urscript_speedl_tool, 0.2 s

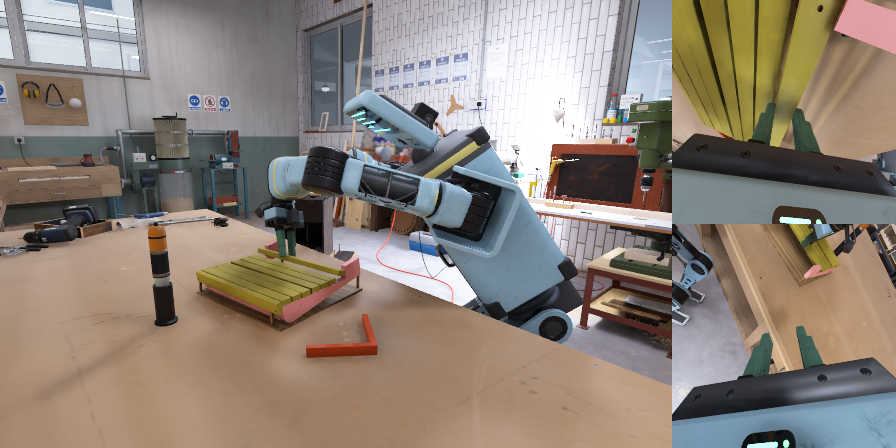R -59 205 1477, -20 61 -77, -73 -62 -30, 34. L -137 310 1024, 10 91 -41, 62 26 74, 26. Base. Camera 1153, 0 22 98, 100 0 0

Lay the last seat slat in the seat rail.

speedl(in_tool([0.000, 0.000, 0.000, 0.00, 0.00, 0.00]), a=5) # right
rq_move(175) # right
speedl(in_tool([0.004, 0.005, 0.019, 0.00, 0.00, 0.00]), a=5) # left
rq_move(254) # left
set_base([0.000, 0.000, 0.00])
